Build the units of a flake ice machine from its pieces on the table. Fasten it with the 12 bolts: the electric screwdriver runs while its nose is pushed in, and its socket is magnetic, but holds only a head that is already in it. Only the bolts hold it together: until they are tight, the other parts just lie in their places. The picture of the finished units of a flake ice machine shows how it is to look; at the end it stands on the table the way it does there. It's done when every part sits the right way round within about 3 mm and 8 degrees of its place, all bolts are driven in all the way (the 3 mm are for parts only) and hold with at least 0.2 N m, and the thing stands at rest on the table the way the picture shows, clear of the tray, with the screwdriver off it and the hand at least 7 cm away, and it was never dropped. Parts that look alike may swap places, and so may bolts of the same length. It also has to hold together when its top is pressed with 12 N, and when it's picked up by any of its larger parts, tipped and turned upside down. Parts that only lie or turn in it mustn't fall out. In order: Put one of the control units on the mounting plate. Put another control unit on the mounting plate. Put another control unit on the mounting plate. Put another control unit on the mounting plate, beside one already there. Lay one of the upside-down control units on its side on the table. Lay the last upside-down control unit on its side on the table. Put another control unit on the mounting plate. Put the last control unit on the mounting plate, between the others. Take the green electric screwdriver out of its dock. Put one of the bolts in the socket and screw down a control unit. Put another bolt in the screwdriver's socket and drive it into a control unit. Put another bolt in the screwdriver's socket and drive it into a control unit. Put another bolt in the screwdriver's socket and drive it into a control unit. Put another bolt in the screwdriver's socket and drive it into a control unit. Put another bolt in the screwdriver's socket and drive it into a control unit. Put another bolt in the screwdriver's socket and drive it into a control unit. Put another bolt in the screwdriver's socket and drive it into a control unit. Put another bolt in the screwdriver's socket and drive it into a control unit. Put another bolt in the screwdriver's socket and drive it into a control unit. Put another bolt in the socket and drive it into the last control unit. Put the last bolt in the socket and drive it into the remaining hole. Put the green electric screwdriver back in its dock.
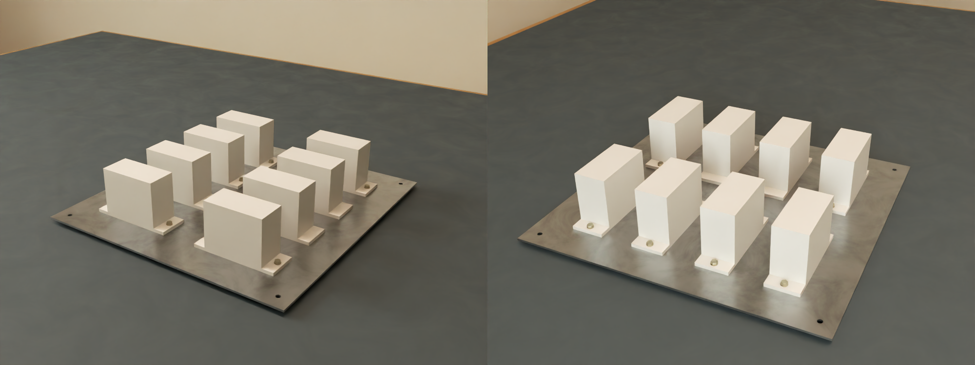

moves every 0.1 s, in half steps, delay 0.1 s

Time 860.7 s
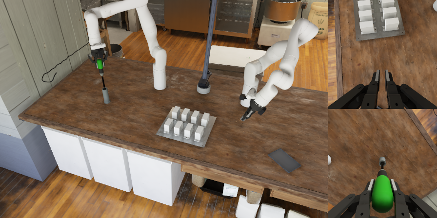C539 R390727649501600498410500457034e460627677 L604751538465591523552499586011e673644578

R498550504
R499556502
R500558500
R500558500
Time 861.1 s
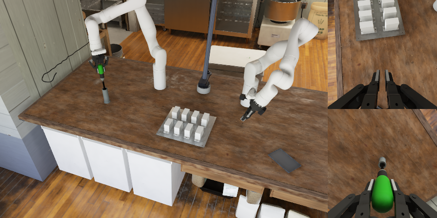C539 R390738650501600498410500457034e456628675 L604751538465591523552499586011e673644578

R499556502
R501550503
R500540500
R500528500
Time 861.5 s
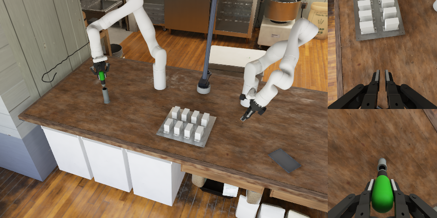C539 R390750650501600498410500457034e452630673 L604751538465591523552499586011e673644578

R503522499
R501514498
R501512498
hold
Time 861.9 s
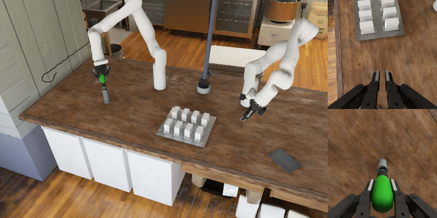C539 R390753650501600498410500457034e451631672 L604751538465591523552499585011e673644578

hold
hold
hold
hold
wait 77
